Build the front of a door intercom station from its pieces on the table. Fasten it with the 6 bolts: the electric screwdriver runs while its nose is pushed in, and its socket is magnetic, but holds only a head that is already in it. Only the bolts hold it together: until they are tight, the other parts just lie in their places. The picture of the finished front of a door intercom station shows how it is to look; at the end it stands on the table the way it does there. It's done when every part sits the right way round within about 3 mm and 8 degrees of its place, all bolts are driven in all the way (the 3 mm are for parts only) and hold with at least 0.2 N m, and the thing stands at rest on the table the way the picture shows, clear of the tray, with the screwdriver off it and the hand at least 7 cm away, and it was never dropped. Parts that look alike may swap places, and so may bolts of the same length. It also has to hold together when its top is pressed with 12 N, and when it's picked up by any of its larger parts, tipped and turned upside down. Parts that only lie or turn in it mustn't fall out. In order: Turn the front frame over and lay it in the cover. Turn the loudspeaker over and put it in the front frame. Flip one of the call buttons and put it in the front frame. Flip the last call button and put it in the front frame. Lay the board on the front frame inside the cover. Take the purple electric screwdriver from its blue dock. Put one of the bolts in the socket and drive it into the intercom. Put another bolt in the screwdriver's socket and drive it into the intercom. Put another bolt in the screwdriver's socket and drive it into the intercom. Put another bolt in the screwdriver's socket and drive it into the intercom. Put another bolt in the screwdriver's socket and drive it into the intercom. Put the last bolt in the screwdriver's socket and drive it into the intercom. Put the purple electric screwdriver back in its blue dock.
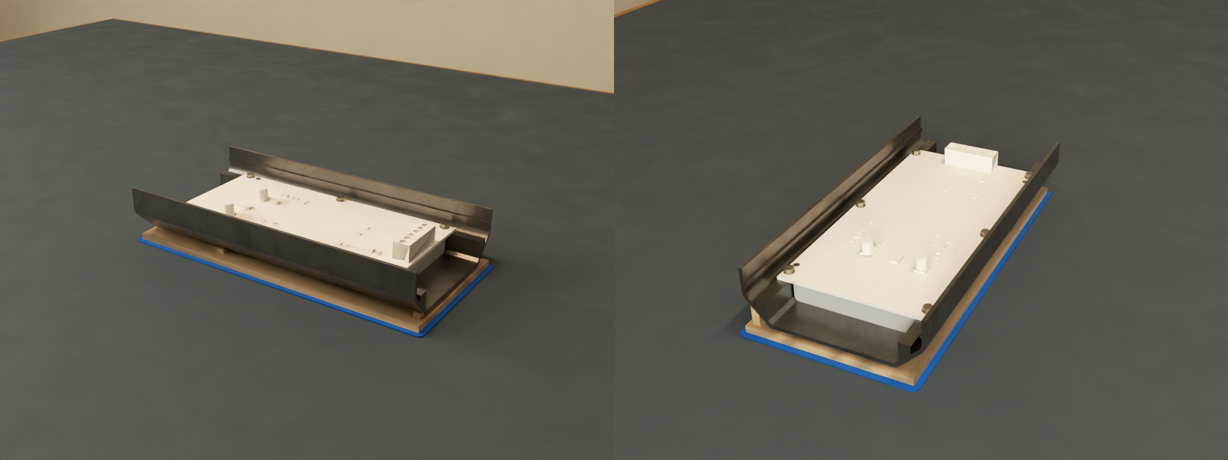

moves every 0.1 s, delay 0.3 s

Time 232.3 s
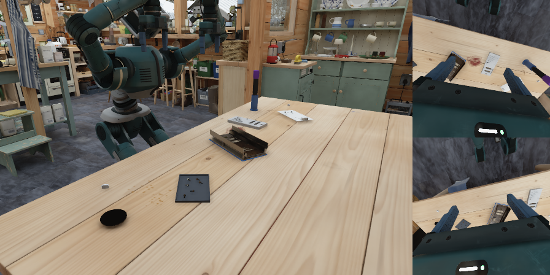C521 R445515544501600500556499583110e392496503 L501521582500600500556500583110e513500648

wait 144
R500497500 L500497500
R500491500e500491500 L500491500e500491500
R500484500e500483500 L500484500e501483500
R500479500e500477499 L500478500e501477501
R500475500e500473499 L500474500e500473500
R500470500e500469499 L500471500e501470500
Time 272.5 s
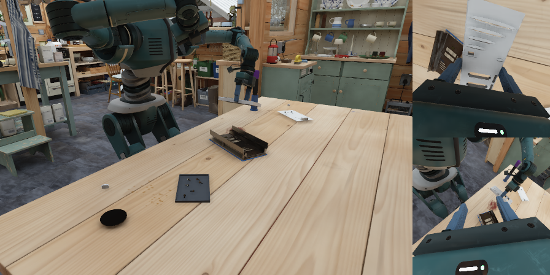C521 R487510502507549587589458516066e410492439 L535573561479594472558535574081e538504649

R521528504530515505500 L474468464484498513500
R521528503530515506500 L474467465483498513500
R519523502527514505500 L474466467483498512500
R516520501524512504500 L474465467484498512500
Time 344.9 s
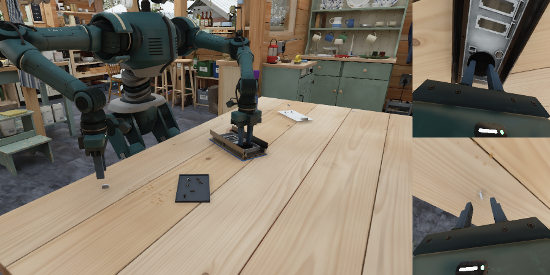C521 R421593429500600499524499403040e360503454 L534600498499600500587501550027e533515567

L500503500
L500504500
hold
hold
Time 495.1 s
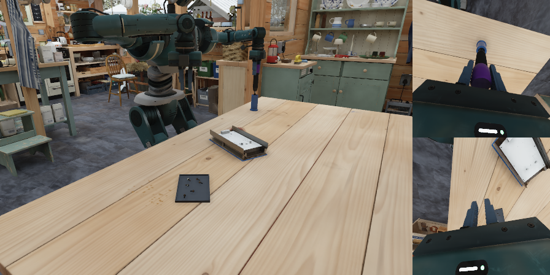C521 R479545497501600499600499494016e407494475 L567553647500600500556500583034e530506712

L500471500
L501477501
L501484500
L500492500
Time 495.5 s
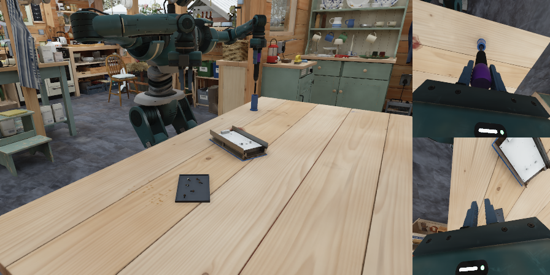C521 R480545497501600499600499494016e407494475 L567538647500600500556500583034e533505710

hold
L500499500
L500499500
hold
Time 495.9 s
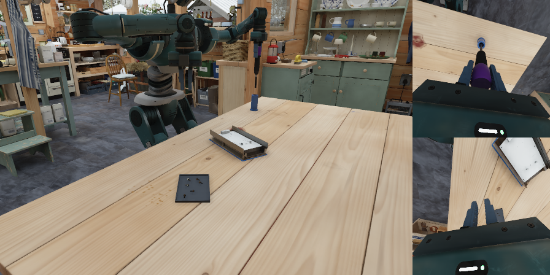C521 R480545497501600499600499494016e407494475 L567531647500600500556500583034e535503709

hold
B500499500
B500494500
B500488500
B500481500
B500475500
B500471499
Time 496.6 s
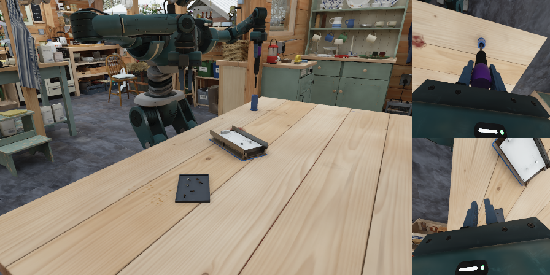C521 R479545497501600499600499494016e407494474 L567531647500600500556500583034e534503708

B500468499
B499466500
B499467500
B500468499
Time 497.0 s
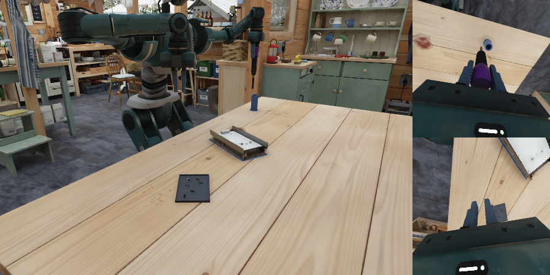C521 R473545488501600499600499493016e401494466 L561531638500600500556500583034e529503700

B500471499
B500475500
B500480500
B500486500
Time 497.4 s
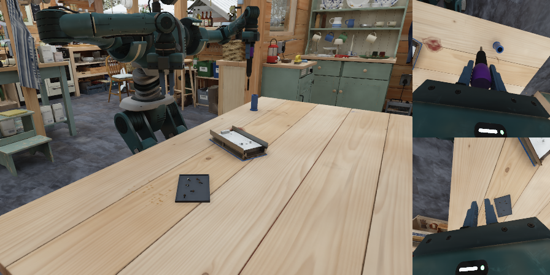C521 R465545476501600499600499493016e393494453 L553531626500600500556500583034e521503688

B500492500
hold
hold
hold
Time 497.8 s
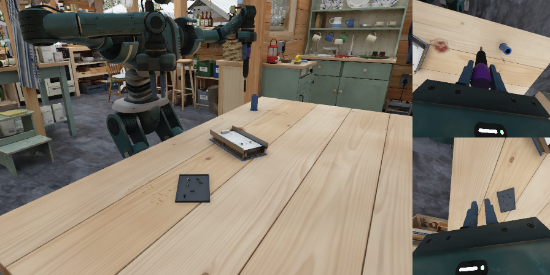C521 R459545468501600500600499493016e387494446 L548531618500600500556500583034e516503680

hold
hold
hold
hold
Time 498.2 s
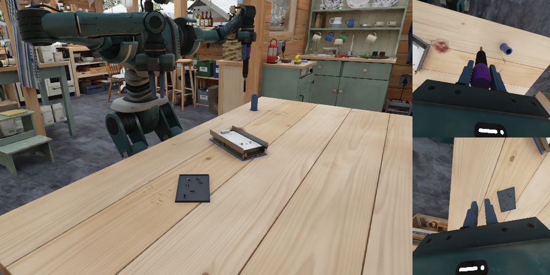C521 R459545468501600499600499493016e387494445 L548531618500600500556500583034e515503679

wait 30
R500501499500501500500
R502504497500503500500
R504508494500507500517
R508513488500512500500
R511518483500518500540
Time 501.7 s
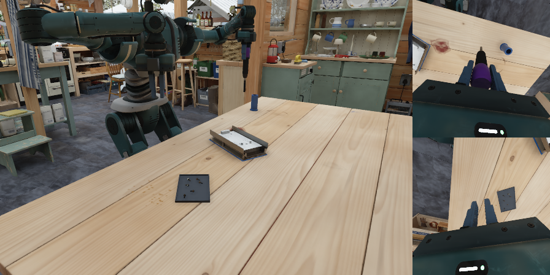C521 R459545468501600499600499493016e387495445 L548531617500600500556500583034e515503679

R514523478500523500540
R517526475500526500540
R518528473500528500540
R517529473499529499540
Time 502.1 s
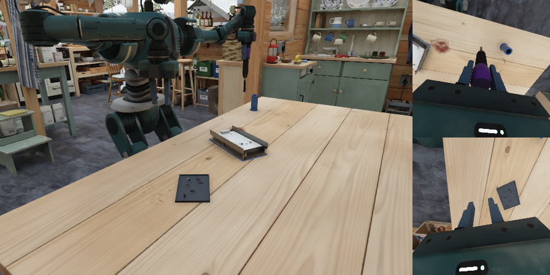C521 R463551463500600500597500475036e389495445 L548531618500600500556500583034e515503679

R517529474499529499540e518503497
R517529475500529499538
R518528475500529499500
R517529475500529500500
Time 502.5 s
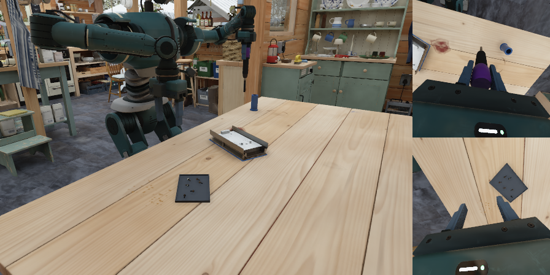C521 R470563451500600499578500438072e396498443 L548531617500600500556500583034e515503679

R517529475499528500500
R517528476499527499500
R515525479500524499500
R512520483500519500500
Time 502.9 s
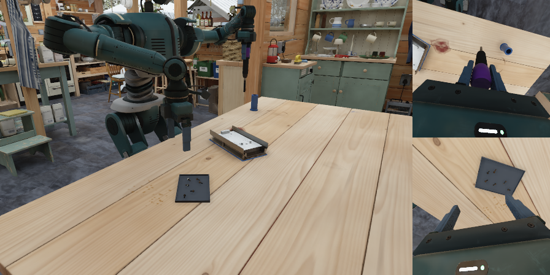C521 R478576440499600500544500410108e406500442 L548531617500600500556500583034e515504679

R509513488499513500500
R506507492499508499500
R503503496
R501501499
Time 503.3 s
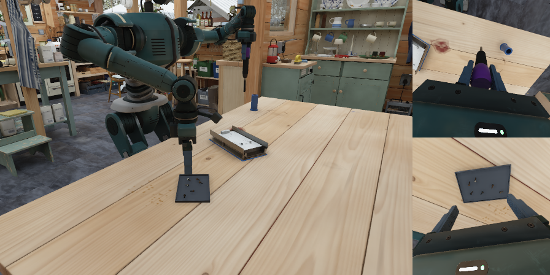C521 R484587431499600500509500400110e416505442 L548531617500600500556500583034e515504679

R500500500500500500500
hold
hold
hold
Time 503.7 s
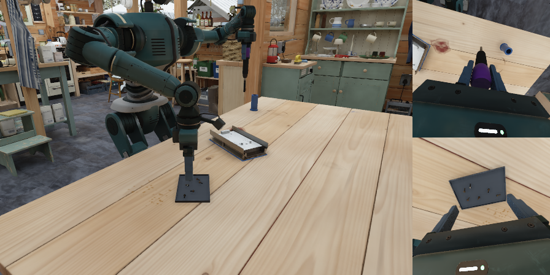C521 R486589429500600499501499400110e418506442 L548531617500600500556500583034e515504679

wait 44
R500500500500501500460
R500501499500503500460
R500503497500506500460
R499506494500511500460e503499500
R498508492500514500460 Le499499500
R499510492500515500460
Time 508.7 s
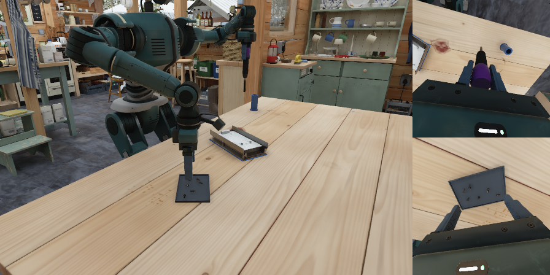C521 R486589428500600499498499400094e418506442 L548531617500600500556500583034e515504679

R499514492500514500460
R499516494500510500460
R499512497500506500460
R500509499500503500465
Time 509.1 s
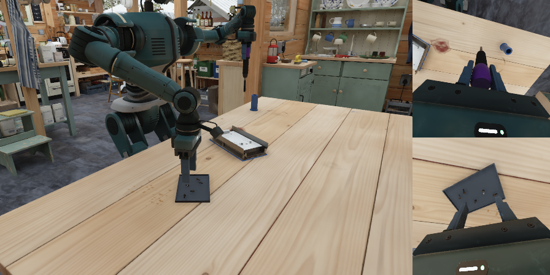C521 R485593425499600500478499403058e420506442 L548531618500600500556500583034e515503679

R500506499
R500503500
hold
hold
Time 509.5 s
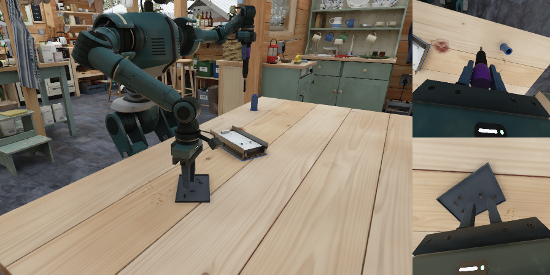C521 R485598424499600500469499405022e422509443 L547531618500600500556500583034e515503679

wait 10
R500502500
R500504500
R500506500
R499508500
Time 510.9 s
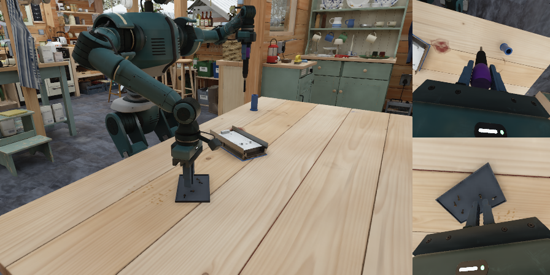C521 R485599424499600500470499405009e422509443 L548531617500600500556500583034e515503679

R499508500500501500500
R500507499
R500506500
R500505501
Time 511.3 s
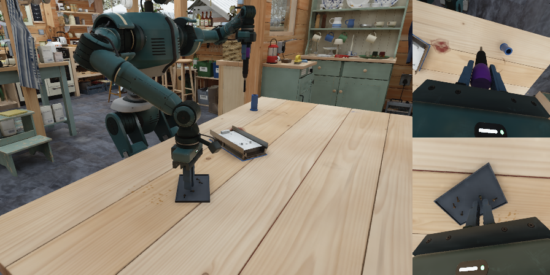C521 R485601424499600500470499405009e422511443 L548531617500600500556500583034e515503679

R500503500
R500502500
hold
R500501500500500500491
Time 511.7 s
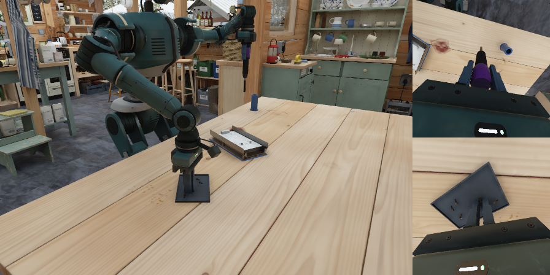C521 R485604424499600500469499405009e423512443 L548531617500600500556500583034e515503679

hold
hold
hold
hold
hold
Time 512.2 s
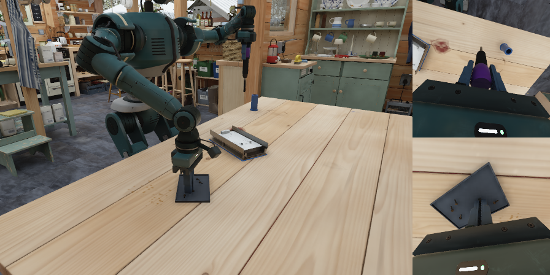C521 R485604424499600500469499405003e423512443 L548531617500600500556500583034e515503679

hold
hold
hold
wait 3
R499499500
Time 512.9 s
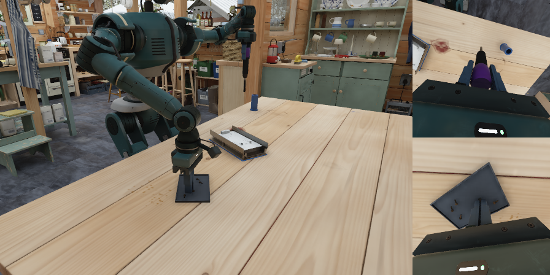C521 R485604424499600500469499405002e423512443 L548531618500600500556500583034e515503679

R499496500
R501491503502498499500
R502488507504495499500
R502487513508490498500
R502487518512485498500
R503490525516481497500
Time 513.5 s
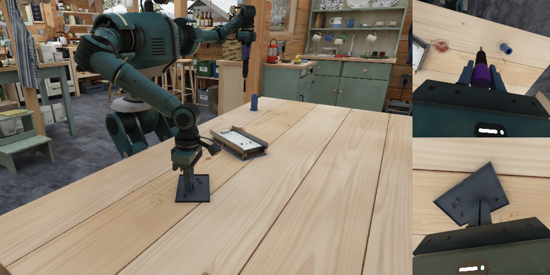C521 R485602425500600502471501404002e422511443 L548531617500600500556500583034e515503679

R503493529518478495500
R503494531520477492500
R503494533520477490500
R503495533520477487500
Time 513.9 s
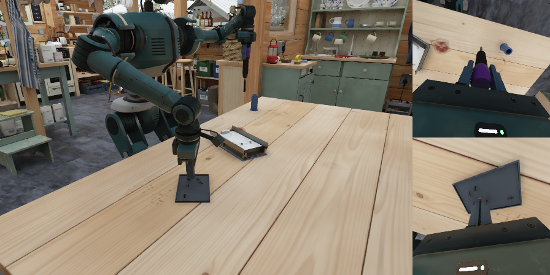C521 R486597434501598521495521402002e421511443 L548531617500600500556500583034e515503679

R504494533519478485500
R504494532519481482500
R504494532518482480500
R505494531517484478500
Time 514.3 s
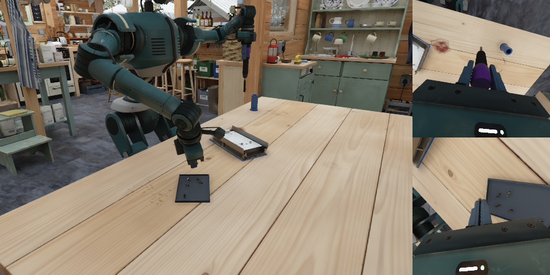C521 R488595448504586550534546418002e421516444 L548531617500600500556500583034e515503679

R506493531517486476500
R506493531516489474500
R505493530514491472500
R504492529512493471500
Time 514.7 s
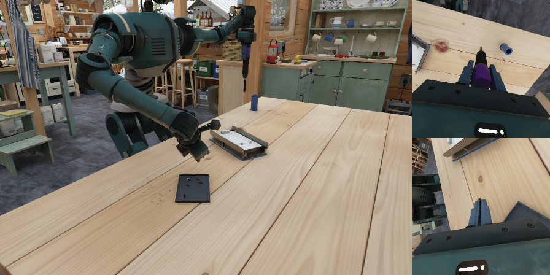C521 R490592462512567573567549444002e419523445 L548531617500600500556500583034e515503679

R505492529511495471500
R505493525510497474500
R504494521508498479500
R503496514505499485500
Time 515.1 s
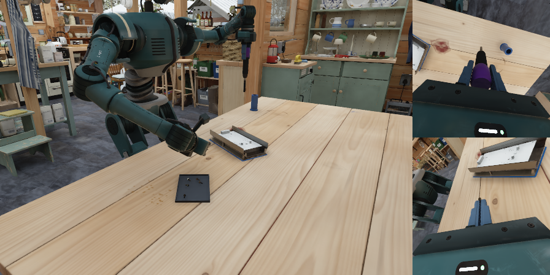C521 R492589475525543587589524463002e415531447 L548531617500600500556500583034e515503679

R501497509503499491500
R500499504502499496500
R500500501
hold
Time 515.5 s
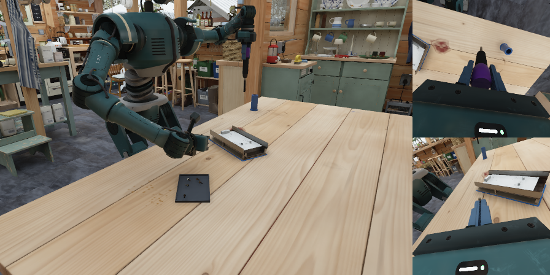C521 R493586483532525591594502466002e412538450 L548531617500600500556500583034e515503679

hold
hold
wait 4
L500499498
L500499494500498500500
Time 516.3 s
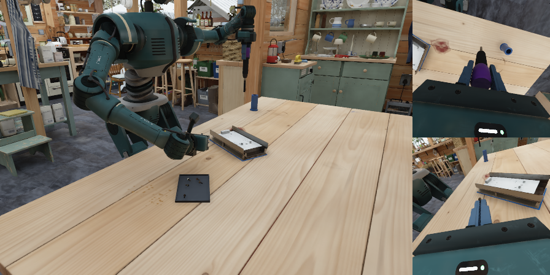C521 R493586483532523592595500467002e412539450 L548531617500600500556500583034e515503679

L499499486500494500500
L499499476500491499500
L499499467500488499500
L499499458500484499500
L498500452499481499500
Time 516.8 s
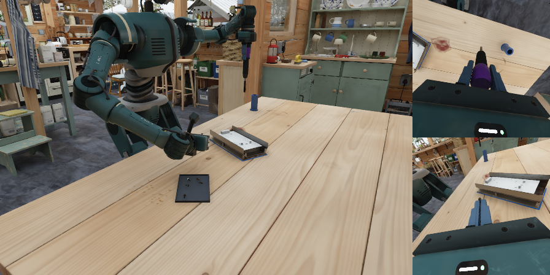C521 R493586483532523592595500467002e412539450 L547531614500600500552500585034e518502678

L497500449499480499500
L497500449499480499500e529482460
L496500448499479499500
L494500448499479500500
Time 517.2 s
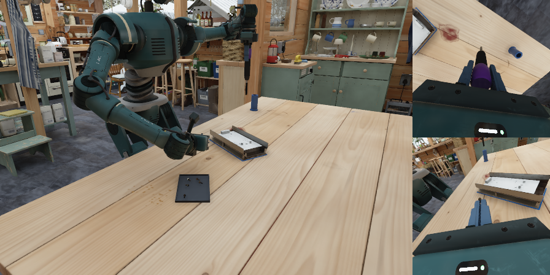C521 R493586483532523592595500467002e412539450 L547531597501600500532499595034e530497667

L492500450499479500500e518486453
L491500450499478499500
L489499449499477499500
L487498449499478499500
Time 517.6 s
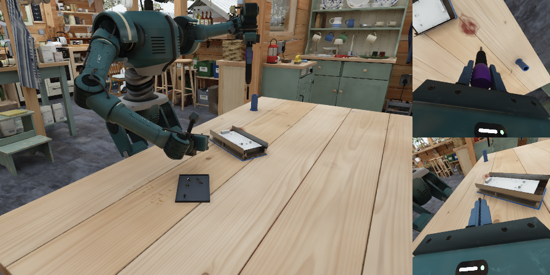C521 R493586483532523592594500467002e413538451 L545532574501600500501500600034e542490648

L484498451499478500500e504487450
L481498452499477500500
L480498453499477499500
L478500455499477499500
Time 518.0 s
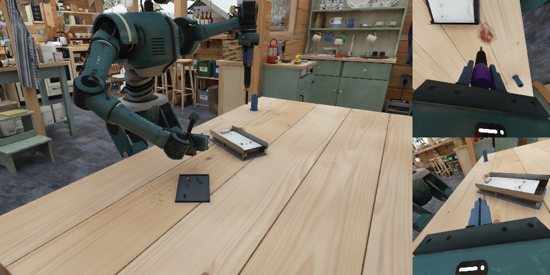C521 R493586483532523592594500467002e412539450 L541532552502600500468500595034e547485626

L476500456499476500500
L475500456499476500500e486492455
Re500498498 L473499456499476500500
L472498457498477500500
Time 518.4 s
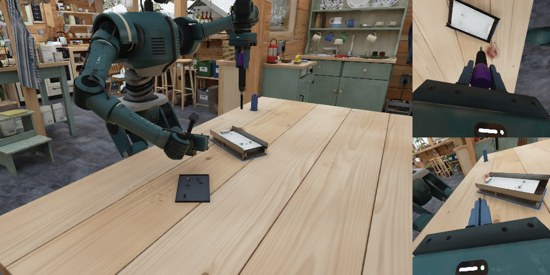C521 R493586483532523592595500467002e412538450 L532532531502600501437501578034e546480604

L470499460498477500500
L467500462499477501500
L463500463500477501500
L462500465500477501500
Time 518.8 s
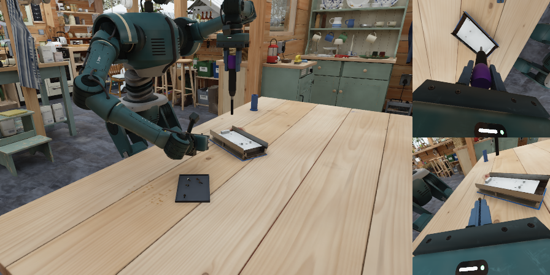C521 R493586483532523592595500467002e412538450 L520532511502600500414502550034e539477584

L465501468499478500500
L471503472499481500500
L478505478499486500500
L485507485499491500500
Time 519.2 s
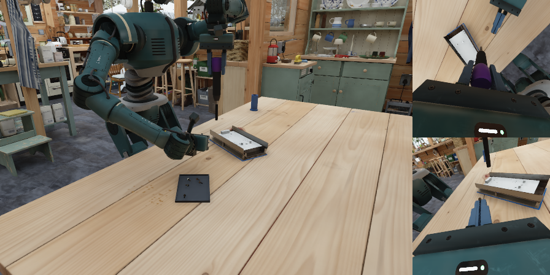C521 R493586483532523592595500467002e412538450 L504533495500600501402500517034e528477566

L492508492500495501500
L497508497500498501500
L499506499500499500500
L500503500
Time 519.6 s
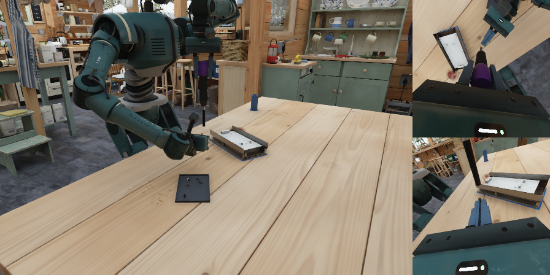C521 R493586483532523592595500467002e412538450 L494535485500600499400500495034e518479556

hold
hold
hold
hold
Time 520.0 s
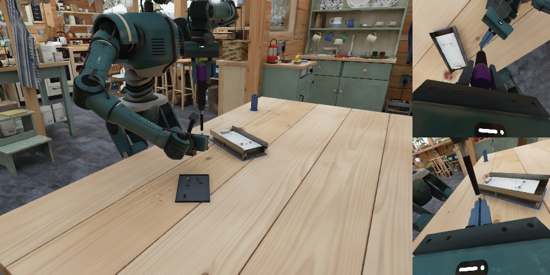C521 R493586483532523592595500467002e412538450 L493538484500600500400500493034e517480555

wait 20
L500500500
L500502500
L499503500
R500499500 L499504500
L499504500
L500503500
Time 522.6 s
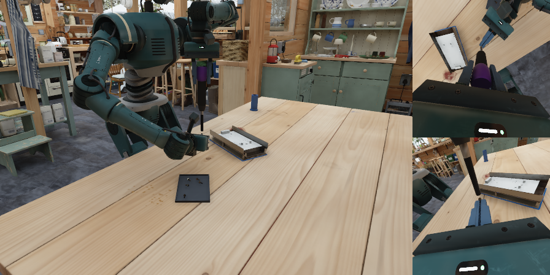C521 R493586483532523592595500467002e412538450 L493539484500600500400500493034e517481555

L500502500
L500501500
hold
hold
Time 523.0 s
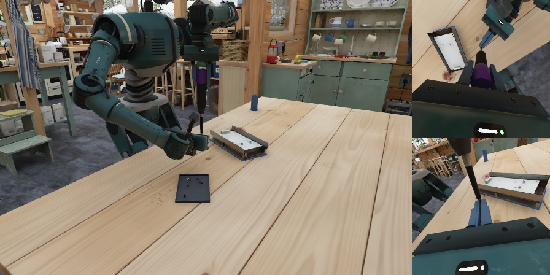C521 R493586483532523592594500467002e412538450 L493541484500600500400500493034e518482555

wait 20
L500500500
L500499500
L500498500
hold
hold
hold
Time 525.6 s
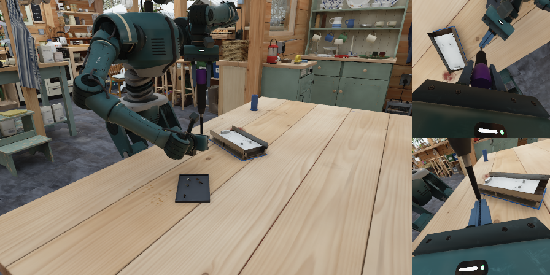C521 R493586483532524592594500467002e412538450 L493541484500600500400500493034e518482555

L500500500500487500500
L501500500500467500500
L501500500500456500500e496491500
L501500500500453500500
L500499500501452499500
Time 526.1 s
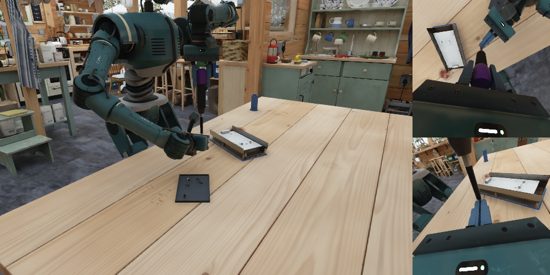C521 R493586483532523592594500467002e412538450 L493541484500600500402500478034e517481555

L500499500501452500500
L500500500500478500500
L500500500500517500500
L500500500500541500500
